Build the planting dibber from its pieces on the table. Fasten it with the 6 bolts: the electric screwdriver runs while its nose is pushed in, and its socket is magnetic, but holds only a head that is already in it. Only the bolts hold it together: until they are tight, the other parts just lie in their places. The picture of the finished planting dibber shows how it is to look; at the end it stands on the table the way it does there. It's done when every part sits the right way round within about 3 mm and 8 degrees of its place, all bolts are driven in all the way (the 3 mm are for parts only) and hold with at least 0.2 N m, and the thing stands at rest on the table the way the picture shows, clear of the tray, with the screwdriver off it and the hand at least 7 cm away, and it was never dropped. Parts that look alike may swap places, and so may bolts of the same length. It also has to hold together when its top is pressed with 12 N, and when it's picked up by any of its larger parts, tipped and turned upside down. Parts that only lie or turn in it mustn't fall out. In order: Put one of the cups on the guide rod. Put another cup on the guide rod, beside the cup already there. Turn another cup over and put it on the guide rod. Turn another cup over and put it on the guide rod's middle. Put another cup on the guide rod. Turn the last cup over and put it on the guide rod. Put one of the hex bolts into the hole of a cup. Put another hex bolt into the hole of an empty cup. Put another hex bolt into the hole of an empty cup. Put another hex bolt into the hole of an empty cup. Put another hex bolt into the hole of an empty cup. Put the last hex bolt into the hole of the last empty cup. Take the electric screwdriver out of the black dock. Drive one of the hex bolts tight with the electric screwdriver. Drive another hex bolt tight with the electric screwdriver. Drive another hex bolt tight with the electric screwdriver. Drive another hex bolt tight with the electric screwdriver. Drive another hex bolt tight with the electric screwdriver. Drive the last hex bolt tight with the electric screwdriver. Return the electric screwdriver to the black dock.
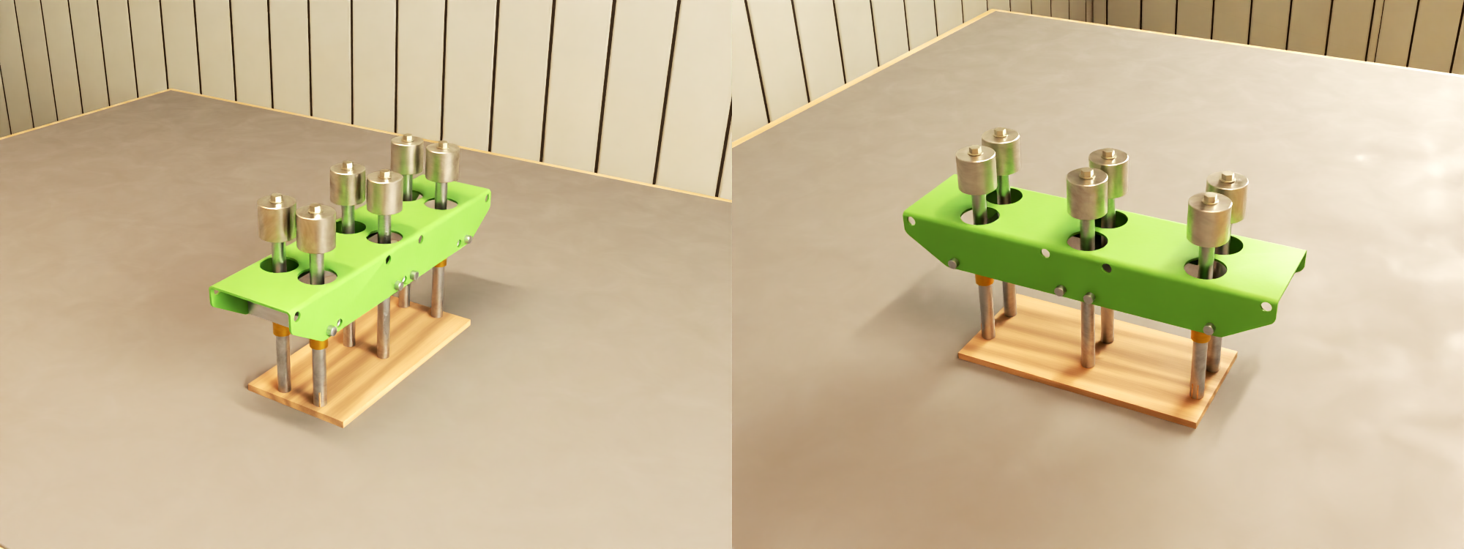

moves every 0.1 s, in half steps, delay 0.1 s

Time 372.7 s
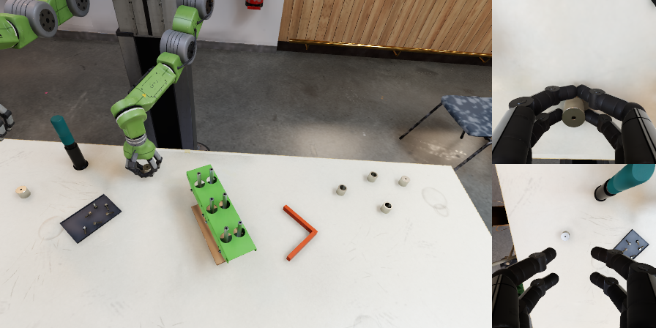C548 R343644395500600500600500499042t518471647i518529647m482529647r482471647e354602469 L426703416500600500400500502000t518509642i518496640m482480645r482520645e451627488

R496524504 L504472502
R492544503500504500500 L508454497
R490562503500506500500 L515440491500502500500
R488580503500508500500 L529428484500506500500
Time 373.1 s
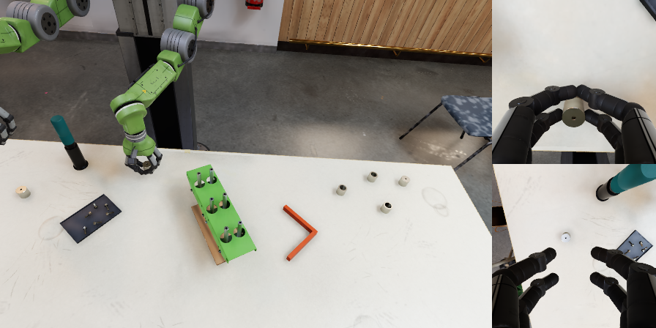C548 R342649395500600501600500498042t518471647i518529647m482529647r482471647e354606469 L427698416500600499400500502000t518509642i518496640m482480645r482520645e452626489

R488592503498510500500 L542422474500508500500
R486596503498512500500 L557424467500508500500
R486598503498512500500 L567428462500508500500
R488598505498512502500 L571432458500510500500
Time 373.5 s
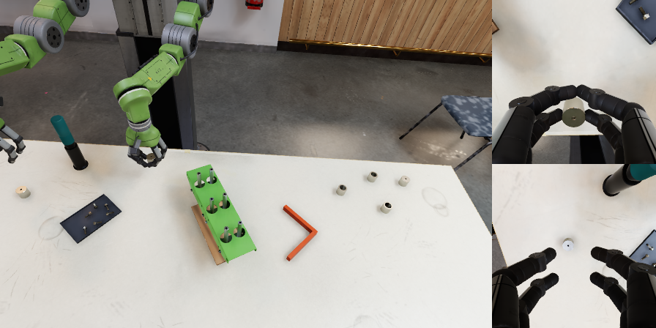C548 R339668395500600501600500491042t518471647i518529647m482529647r482471647e353616470 L435682410500600499400500506000t518509642i518496640m482480645r482520645e454621486

R490596505498512502500 L570434452500510500500
R492582503496510500500 L572438450500510500500
R494568502 L574438448500510498500e521470440
R496548502498502500500e498508500 L576440450500510498500
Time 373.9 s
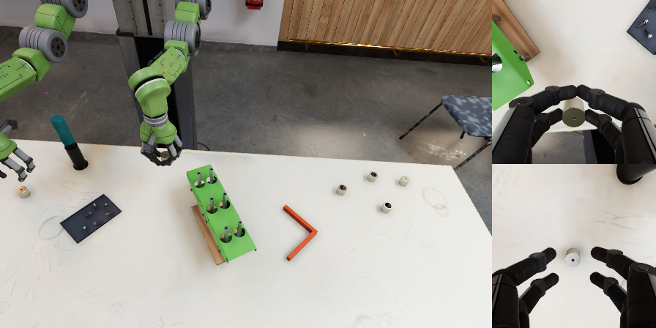C548 R337688396500600501598501483042t518471647i518529647m482529647r482471647e352624471 L450669400499600499401499514000t518509642i518496640m482480645r482520645e457614477

R498528502 L576442454500508498500
R500510502 L574448454500508500500e527468444
Re500502502 L569464460500506500500
L555478465498504498500
